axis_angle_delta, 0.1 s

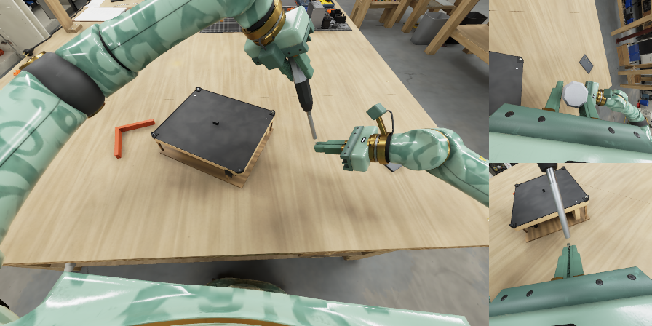R 505 -169 871, 41 71 -57, 87 -50 0, 2. L 563 -77 1043, 22 -62 -75, -43 -75 49, 28. Base. Camera 172 6 1276, 54 5 -84, 9 -100 0

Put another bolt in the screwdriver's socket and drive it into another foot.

right position: 0.5 0.4 0.9; gripper: 0.4
left position: 0.0 0.0 0.1; rotation: -0.98 0.19 -0.02 0.1; gripper: 0.0
base: 0.0 0.0 0.0
